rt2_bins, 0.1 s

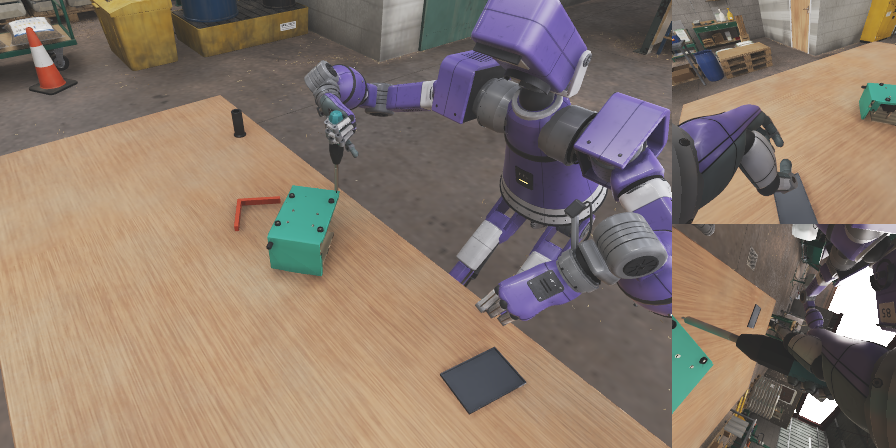R 473 -273 307, 83 43 -35, -47 88 -4, 0, tips 65 96 78, 21 31 78, 5 27 66, -11 24 53. L 498 242 257, -18 -40 -90, -97 22 9, 13, tips 18 -27 106, 18 -66 108, 6 -44 75, -10 -40 66. Base. Camera 1009 461 845, -46 -61 -65, -79 61 0

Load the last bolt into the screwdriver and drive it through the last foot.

0 128 128 128 128 128 128 255 128 128 128 128 128 128 128 128 128 128 128 128 128 128 128 128 128 128 222 128 128 128 128 128 128 128 128 128 128 128 128 128 128 128
